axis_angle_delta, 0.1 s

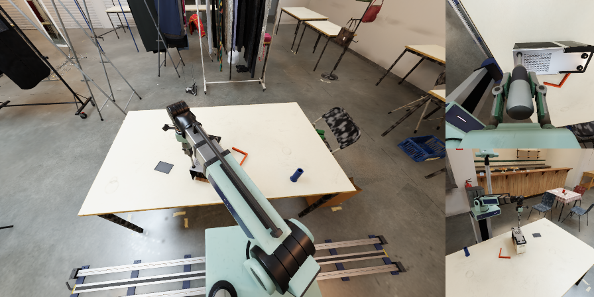R 513 294 1089, -1 0 -100, 94 -34 -1, 34. Base. Camera 31 163 1678, 62 -5 -78, -9 -100 0

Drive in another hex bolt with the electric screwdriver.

position: -0.2 0.1 0.0; rotation: -0.09 -1.00 0.00 0.5; gripper: 0.0
